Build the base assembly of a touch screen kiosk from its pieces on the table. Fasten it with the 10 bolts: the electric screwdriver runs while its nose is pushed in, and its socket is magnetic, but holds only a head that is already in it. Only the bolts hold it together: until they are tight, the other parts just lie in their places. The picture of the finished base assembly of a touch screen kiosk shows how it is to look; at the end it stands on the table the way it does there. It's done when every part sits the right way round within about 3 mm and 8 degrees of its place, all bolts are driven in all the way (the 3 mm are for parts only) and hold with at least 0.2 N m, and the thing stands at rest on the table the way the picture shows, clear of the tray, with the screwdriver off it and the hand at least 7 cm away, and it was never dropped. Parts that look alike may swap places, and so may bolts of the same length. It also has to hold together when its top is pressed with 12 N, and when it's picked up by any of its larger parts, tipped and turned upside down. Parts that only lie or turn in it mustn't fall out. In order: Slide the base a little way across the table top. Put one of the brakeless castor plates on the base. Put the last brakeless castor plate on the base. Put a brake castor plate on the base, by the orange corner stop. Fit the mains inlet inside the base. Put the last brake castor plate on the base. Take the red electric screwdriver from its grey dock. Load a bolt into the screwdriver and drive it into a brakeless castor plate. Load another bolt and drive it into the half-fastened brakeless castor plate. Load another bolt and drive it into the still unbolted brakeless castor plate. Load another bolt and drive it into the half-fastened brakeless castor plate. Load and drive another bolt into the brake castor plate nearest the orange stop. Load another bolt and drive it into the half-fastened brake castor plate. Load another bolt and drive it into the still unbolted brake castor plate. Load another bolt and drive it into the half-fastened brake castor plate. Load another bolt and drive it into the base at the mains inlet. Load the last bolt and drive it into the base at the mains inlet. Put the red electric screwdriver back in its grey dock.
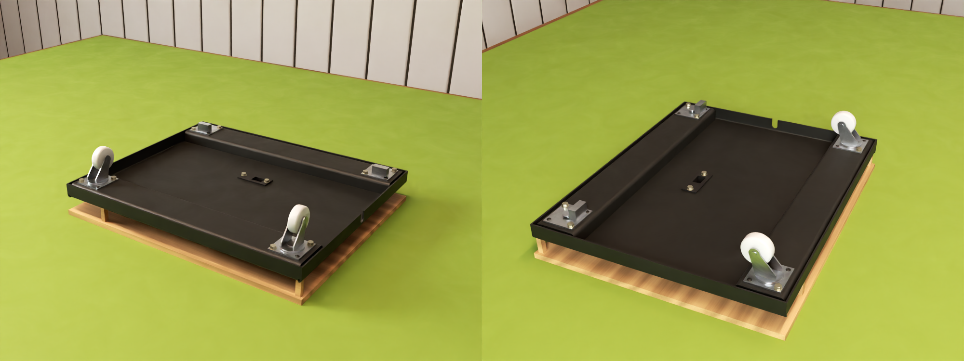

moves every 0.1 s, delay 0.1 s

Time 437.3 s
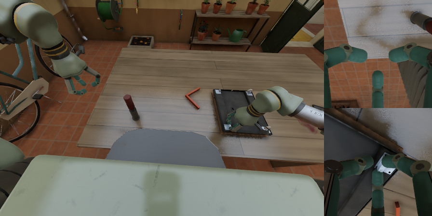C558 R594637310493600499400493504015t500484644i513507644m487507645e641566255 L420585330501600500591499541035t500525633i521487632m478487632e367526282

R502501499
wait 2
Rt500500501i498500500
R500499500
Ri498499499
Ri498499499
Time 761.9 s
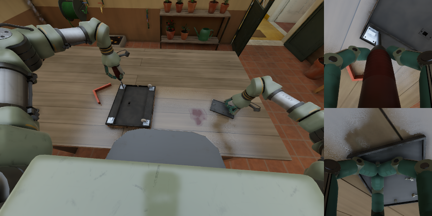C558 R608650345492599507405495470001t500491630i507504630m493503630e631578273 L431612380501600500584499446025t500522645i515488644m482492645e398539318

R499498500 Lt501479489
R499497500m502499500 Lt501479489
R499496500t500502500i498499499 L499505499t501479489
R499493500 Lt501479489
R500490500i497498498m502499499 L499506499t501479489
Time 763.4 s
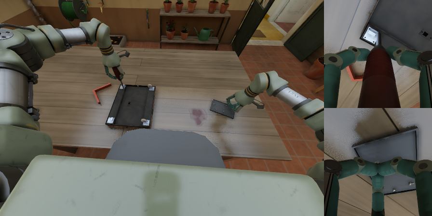C558 R608643345492599507405495470000t500492632i507504632m494504631e632575273 L432612380501600500584499446025t500522645i514487644m481493645e398540318

Lt501479489i477519481
Lt501479489
Lt501479489
Lt501479489
Lt501479489
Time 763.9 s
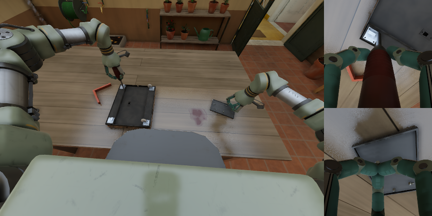C558 R608643345492599507405495470000t500492632i507504632m494504631e632575273 L432612380501600500584499446025t500522645i515488644m481493645e398540318

Lt501479489
Lm528512482
L500504498
L500502498
L500499498t501479489i477520481
L499495498t501479489
L499491498t501479489
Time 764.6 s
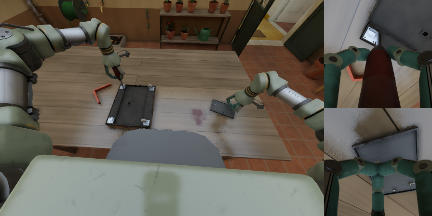C558 R608643345492599507405495470000t500492632i507504632m494504631e632575273 L432612379501600500584499446025t500522645i515488644m481492645e398539318

L499488499t501479489
L499482499
R500498498 L499474500
L500474498
L500480498
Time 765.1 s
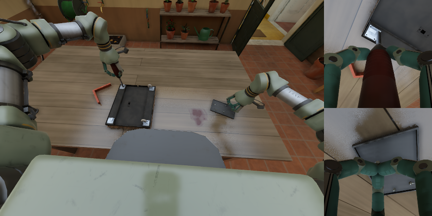C558 R608643344493599507405495470000t500492632i507504632m494504631e632575272 L432606379501600500584499446025t500522645i515488645m482492645e398536317

L500487498
hold
hold
hold
hold
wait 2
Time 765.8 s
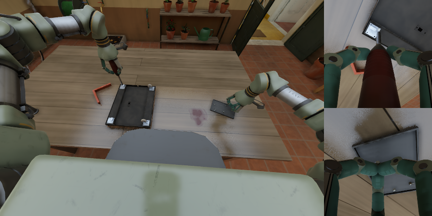C558 R608643344492599507405495470000t500492632i507504632m494504631e632575272 L432602379501600500584499446025t500522645i515488645m482492645e398534316

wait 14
Lm527512482
hold
hold
hold
hold
hold
hold
hold
Li477520480
hold
hold
hold
hold
hold
hold
hold
hold
hold
R497497499500496500500 L503498495500502498500
R493494498501491501500 L509500491500504495500
R485490497502481502500 L518501483500509491500
R477487495504470503500 L528501475500515486500
R470487495505460504500 L537501468501519482500
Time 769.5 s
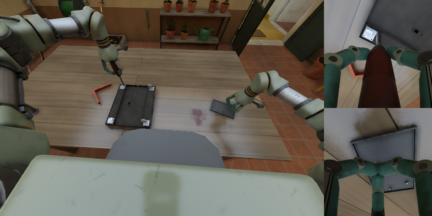C558 R606642344491599507408494462000t500492632i507504632m494504631e632574272 L434603377505600500582495442025t500522645i515488645m482492645e396535315

R466490494506455504500 L543501463502521478500
R463493494507453505500 L545502461504522477500
R462496494508452505500 L544502461505522476500
R462496494510452505500 L544502461507522477500
R463496493511452505500 L545502461508521476500
